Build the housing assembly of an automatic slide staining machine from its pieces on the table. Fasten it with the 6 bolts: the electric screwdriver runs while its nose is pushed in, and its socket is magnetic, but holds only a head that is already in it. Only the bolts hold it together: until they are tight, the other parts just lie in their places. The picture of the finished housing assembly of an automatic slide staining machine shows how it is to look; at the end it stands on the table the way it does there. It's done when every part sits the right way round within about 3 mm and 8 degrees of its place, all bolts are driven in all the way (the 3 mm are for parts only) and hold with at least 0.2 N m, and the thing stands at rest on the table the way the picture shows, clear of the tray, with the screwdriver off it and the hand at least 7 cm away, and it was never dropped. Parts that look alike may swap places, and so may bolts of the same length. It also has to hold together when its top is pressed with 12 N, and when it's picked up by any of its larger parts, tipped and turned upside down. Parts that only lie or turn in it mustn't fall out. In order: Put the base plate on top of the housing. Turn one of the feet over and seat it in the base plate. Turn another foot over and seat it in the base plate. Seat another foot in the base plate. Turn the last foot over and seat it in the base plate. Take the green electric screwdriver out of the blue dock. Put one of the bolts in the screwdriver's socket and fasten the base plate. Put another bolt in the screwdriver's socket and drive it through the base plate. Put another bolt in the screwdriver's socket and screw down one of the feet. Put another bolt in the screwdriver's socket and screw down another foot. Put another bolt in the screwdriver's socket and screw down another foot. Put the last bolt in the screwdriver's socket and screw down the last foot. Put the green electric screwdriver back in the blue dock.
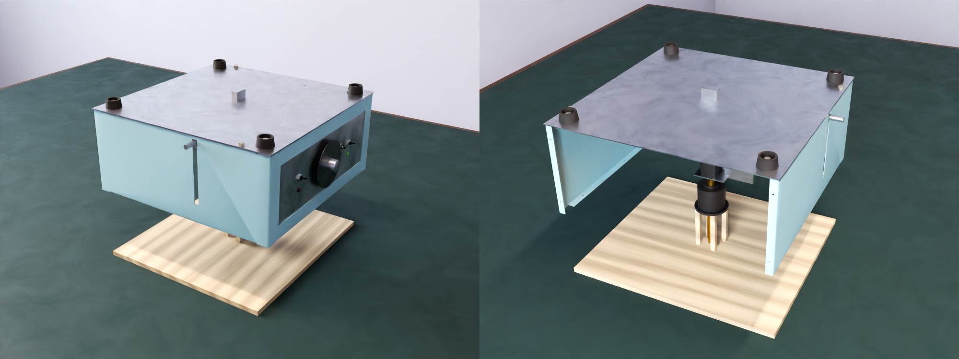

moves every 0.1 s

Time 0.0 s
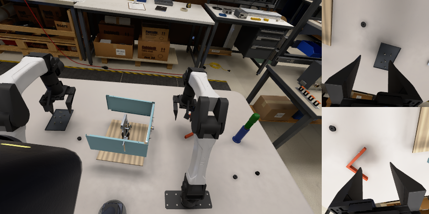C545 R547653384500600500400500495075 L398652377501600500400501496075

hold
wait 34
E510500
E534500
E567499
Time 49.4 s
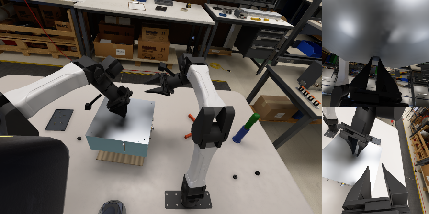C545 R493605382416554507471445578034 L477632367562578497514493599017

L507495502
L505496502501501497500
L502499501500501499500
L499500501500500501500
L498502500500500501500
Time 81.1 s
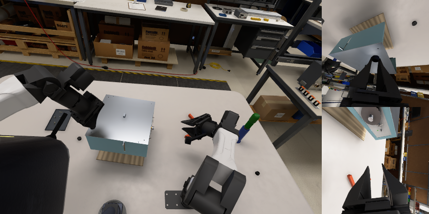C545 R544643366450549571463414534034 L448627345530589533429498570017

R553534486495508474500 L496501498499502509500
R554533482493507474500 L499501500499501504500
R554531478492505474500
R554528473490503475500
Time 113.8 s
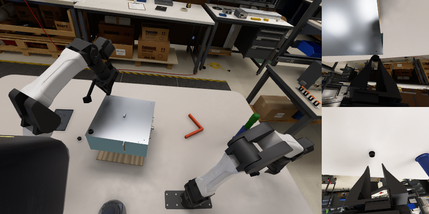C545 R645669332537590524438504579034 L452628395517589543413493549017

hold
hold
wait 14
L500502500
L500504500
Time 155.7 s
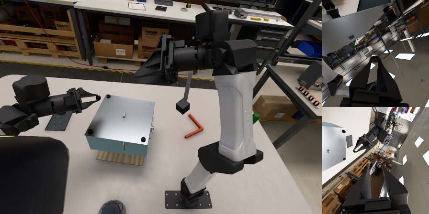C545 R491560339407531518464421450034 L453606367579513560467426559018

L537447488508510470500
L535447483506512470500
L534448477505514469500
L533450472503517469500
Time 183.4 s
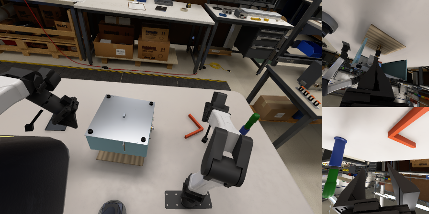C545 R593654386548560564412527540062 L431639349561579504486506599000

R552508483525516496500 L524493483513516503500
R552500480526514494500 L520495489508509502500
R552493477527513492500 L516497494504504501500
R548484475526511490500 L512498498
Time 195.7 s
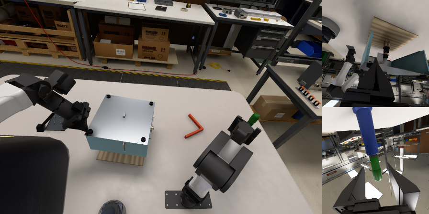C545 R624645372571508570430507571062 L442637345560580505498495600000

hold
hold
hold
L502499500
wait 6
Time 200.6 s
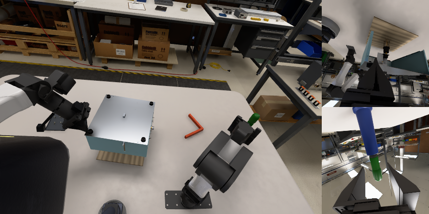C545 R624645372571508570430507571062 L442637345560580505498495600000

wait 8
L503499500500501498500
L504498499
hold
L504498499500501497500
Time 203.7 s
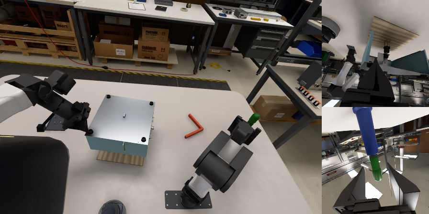C545 R624645372571508570430507571062 L443637345561579505498495600000

L505497500
hold
hold
hold
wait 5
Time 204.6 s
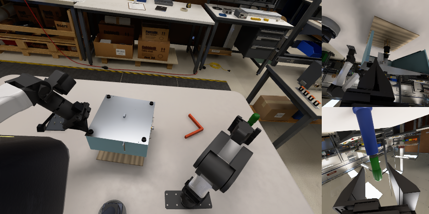C545 R624645372571508570430507571062 L443637345561579505498495600000

hold
hold
hold
hold
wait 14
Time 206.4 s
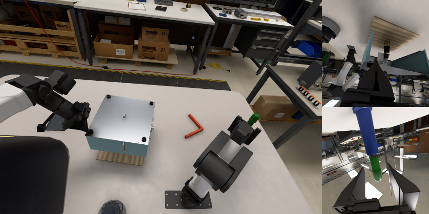C545 R624645372571508570430507571062 L443637345561579505498495600000

hold
hold
hold
hold
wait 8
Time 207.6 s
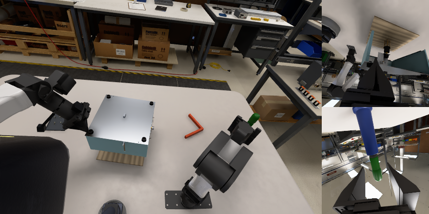C545 R624645372571508570430507571062 L443637345561579505498495600000

hold
hold
hold
hold
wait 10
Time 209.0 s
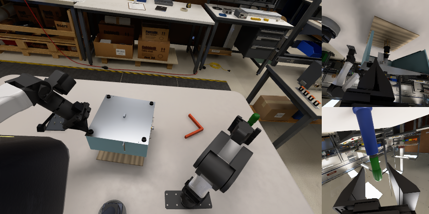C545 R624645372571508570430507571062 L443637345561579505498495600000

hold
hold
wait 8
R501499501 L503497500
R504499503 L501497500
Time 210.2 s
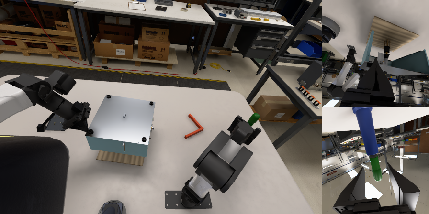C545 R624645372571508570430507571062 L443637345561579505498495600000

R509499506 L498498501
R514499511 L494499501499500499500
R518499515 L488500501
R521499517 L484502501499500502500
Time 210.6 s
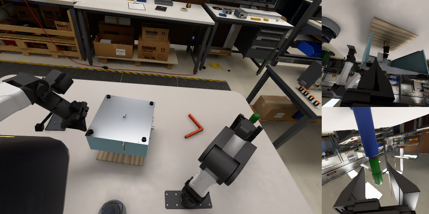C545 R629645376571508570430507571062 L440637345561579504498496600000

R521500517 L480504505500499503514
R519500515 L474508513500498504500
R515500512 L468511522501498505500
R511500509501500500500 L463515531500498506500
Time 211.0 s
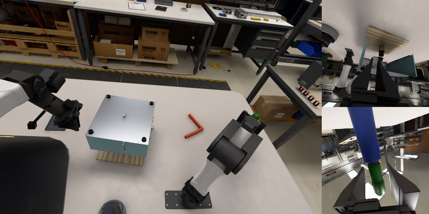C545 R635645381571507570430507571062 L433639348558581505496496600014

R508501507501500500460 L460517538500497507500
R505501504500500500460 L460518542499496509500
R502499502500500500460 L461520543499496510500
R501499501500500500467 L462521544498496511500
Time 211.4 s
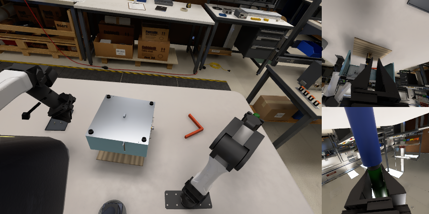C545 R638645384571507570430507571029 L416646364548587507492496600014

L463522544498496511500
L465524545498496512500
L467525544498496513500
L469528543498496514500
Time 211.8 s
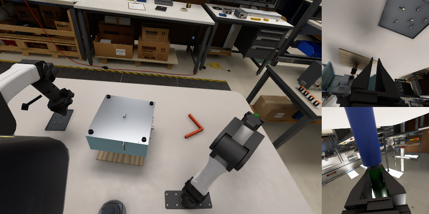C545 R638645384571507570430507571029 L402655380534594506487498599014

L469531542497496514500
L469533541497496515500
L469533540497496516500
L469531536497495517500
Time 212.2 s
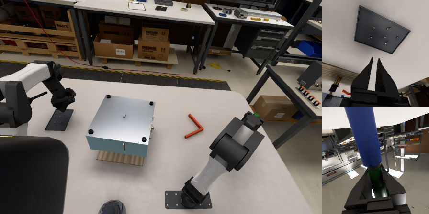C545 R638645384571507570430507571029 L390666395515599503483500598014

L471528532497495517500
L476521525498496514500
L483514516498498510500
L491507508
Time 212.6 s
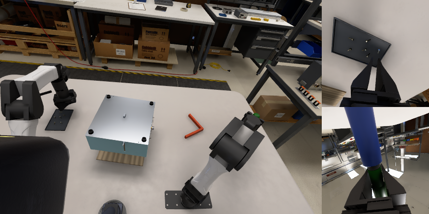C545 R638645384571507570430507571029 L381674404497600499478500598014

hold
L499501501
hold
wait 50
R500495501501500499500 L499503500500498500500
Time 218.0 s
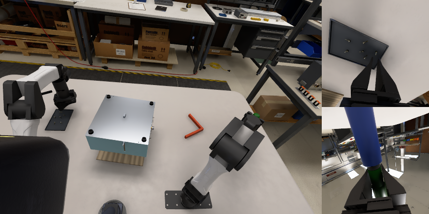C545 R638645384571507570430507571029 L380675405496600499478500598014

R500490502502500498500 L499505500500497500500
R502479502503500497500 L498509500500496501500
R503466503504500495500 L498512500500495501500
R502452503506500494500 L498512500500495500500
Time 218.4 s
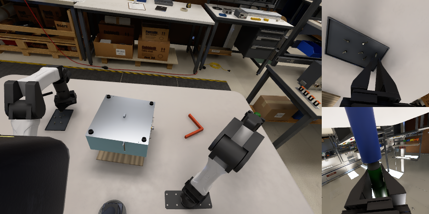C545 R637642384571508570430507571029 L379678405495600498473500596014

R503443502 L499510500500496500500
R502438502505500494500 L499508500
R502435502
R502436500 L500503500
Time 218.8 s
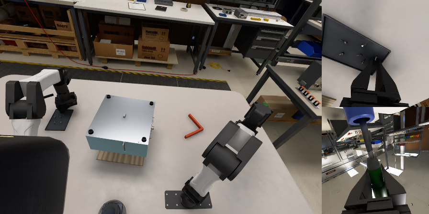C545 R638625384571505570430507571029 L379681405495600498470500595014

R501439500
R501448500
R501459501
R501471501
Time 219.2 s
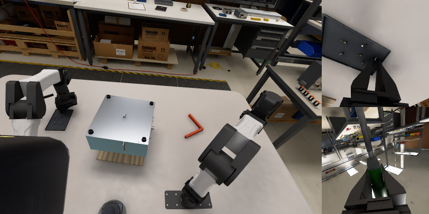C545 R638611384571505570430507571029 L379681405495600498470500596014

R501479501504500496500
hold
L499502500500500500486
hold
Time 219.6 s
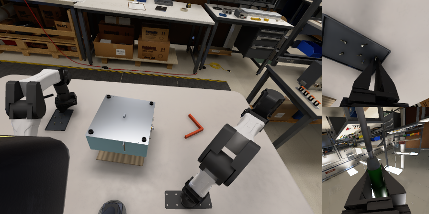C545 R638609384571505570430507571029 L379681405495600498470500596010

hold
hold
hold
hold
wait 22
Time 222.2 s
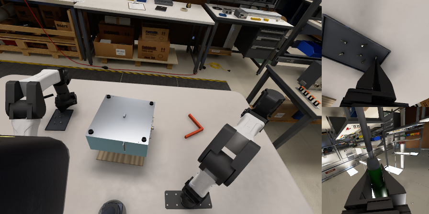C545 R638609384571505570430507571029 L379681405495600498470500596001

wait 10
R500484503 L500500500
R496483508505497495500 L499497500
R491481515507494495500 L499492501500499500500
R481478528510489495500 L501484502501499500500
R472475538512485495500 L504477503503497498500
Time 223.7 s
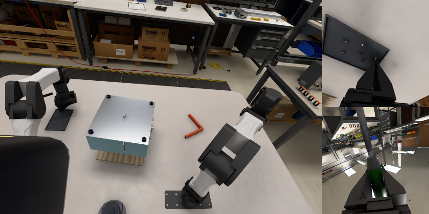C545 R634608389566502575425505566029 L379678405495600499470500595001

R465473543514482495500 L507474504506492496500
R461471543514481495500 L512473505508487494500
R457469542514481495500 L514475503509481491500
R453469540514480496500 L516478500508477488500
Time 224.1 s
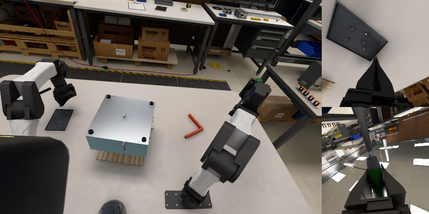C545 R619603404547492588412499547029 L382669407501600508455493589001

R450469537514480496500 L519481498507475486500
R448470534514480497500 L519483496506474485500
R447470530514481497500 L519485495504473484500
R446470527514481497500 L520486495503473483500
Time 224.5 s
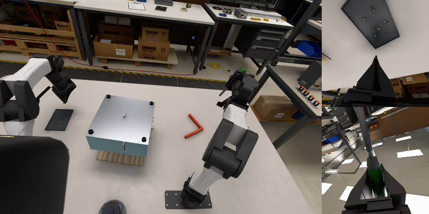C545 R600598417524482596403494523029 L389662406515597520428497569001

R445469525513480498500 L521486496501472482500
R445468523513480498500 L521486497500472482500
R444468520513481498500 L521485497498473481500
R443468517513481499500 L522483497497474480500
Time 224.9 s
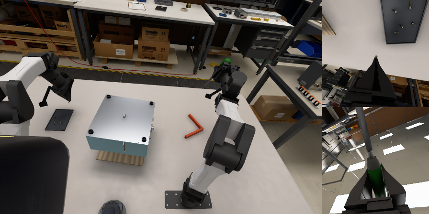C545 R579592425499472596400492497029 L397657405529591529409516539001

R442469513513481499500 L523482496496474479500
R441469510513480499500 L523482496495474479500
R439471507512480500500 L523481496493475478500
R438473505512481500500 L523480496492476478500
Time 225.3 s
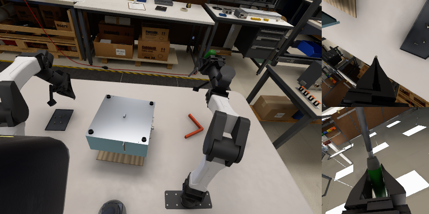C545 R557585430475464590405492471029 L406650404542583536410543506001

R439474501512481501500 L522478496491477477500
R440474498512481501500 L521476496489477477500
R440474495511481501500 L520475497488478476500
R442475493511481501500 L518474497487479476500
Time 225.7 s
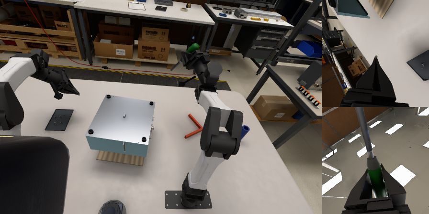C545 R534580430455456578415493447029 L414642403554573541429566475001

R441476491511481502500 L516473496486480476500
R441477489511482502500 L515472496485481476500
R442479486511482503500 L514471495484482476500
R442480484510481503500 L513471495483483476500
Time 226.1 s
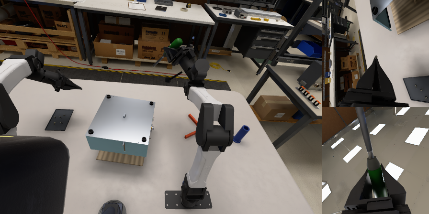C545 R514576428441450563429495430029 L419633402564563544458576451001

R443482483510481503500 L511472494481484476500
R443482481510482504500 L510472494480485476500
R443483479509482504500 L509472495479486476500
R445483476509482504500 L509472496478488477500
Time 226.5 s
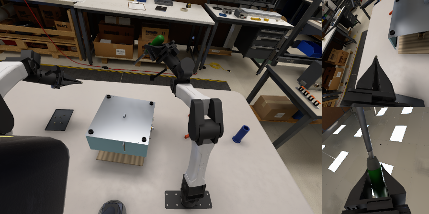C545 R492573422429444543449499414029 L423623400573552545495569428001

R446485474509482505500 L509473495477489479500
R448487472508482505500 L508475496478490482500
R450487470508483506500 L509479497481492486500
R451488468508483506500 L509483499486495490500
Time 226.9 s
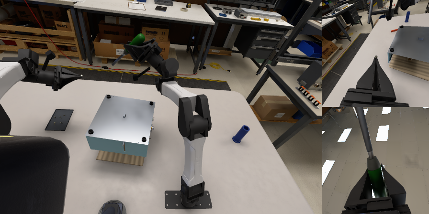C545 R471571412423440521472503404029 L426613399580543543522545413001

R455490467507484506500 L508489499492497494500
R459492469506485506500 L505493499
R470493475505488506500 L503496499
R482493483504493505500
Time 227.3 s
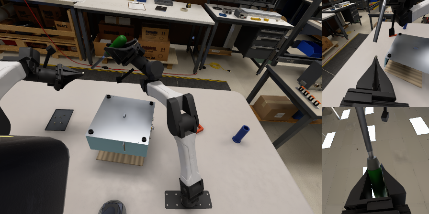C545 R453570400424436499494508400029 L429609399581541542529534410001

R493492490503497504500 L501499500500500500500
hold
L500499500
hold
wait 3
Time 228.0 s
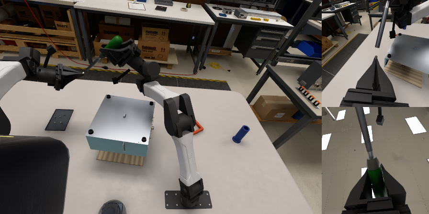C545 R450570398424435496498509400029 L429609399581541542529534410001

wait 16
L501498501
L502497501
L503496502
L504496502
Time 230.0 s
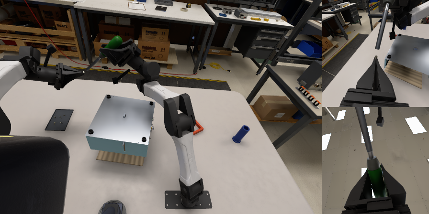C545 R450570398424435496498509400029 L430608399581541542528534410001

L504495501
L504496501
hold
hold
